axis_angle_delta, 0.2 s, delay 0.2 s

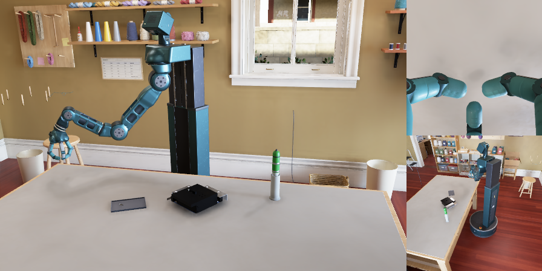R 538 -262 848, 6 18 -98, -67 73 9, 21, tips 0 -19 136, 16 9 137, -16 9 137. Base. Camera 1382 1529 1548, -69 -65 -30, -68 73 -3

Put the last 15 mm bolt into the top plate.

position: 0.3 0.6 0.0; rotation: -0.01 -0.14 0.99 0.6; gripper: 2.1; thumb: 0.0 0.0 0.0; index: 0.0 0.0 0.0; middle: 0.0 0.0 0.0
base: 0.1 0.0 14.9
